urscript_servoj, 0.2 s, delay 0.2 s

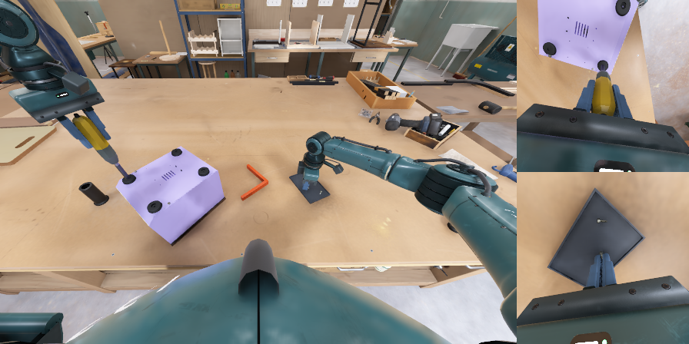R joints 68 29 -84 69 74 -78 -37, 546 -187 15, 0 1 -100, -97 22 0, 2. L joints 93 65 -70 94 93 -111 -95, 448 385 310, 0 0 -100, -83 56 0, 29. Torso joints 378. Base. Head 0 46. Camera 109 0 547, 69 0 -72, 0 -100 0
servoj([1.1849, 0.5093, -1.4720, 1.2026, 1.2899, -1.3645, -0.6376]) # right
rq_move(251) # right
servoj([1.6146, 1.1419, -1.2297, 1.6375, 1.6161, -1.9449, -1.6588]) # left
rq_move(187) # left
set_torso([0.378])
set_base([0.000, 0.000, 0.0000])
set_head([0.0011, 0.8034])

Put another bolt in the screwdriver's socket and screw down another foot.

servoj([1.1934, 0.5123, -1.4682, 1.2100, 1.2917, -1.3744, -0.6360]) # right
rq_move(254) # right
servoj([1.6127, 1.1413, -1.2316, 1.6373, 1.6159, -1.9468, -1.6588]) # left
rq_move(255) # left
set_head([0.0019, 0.8006])
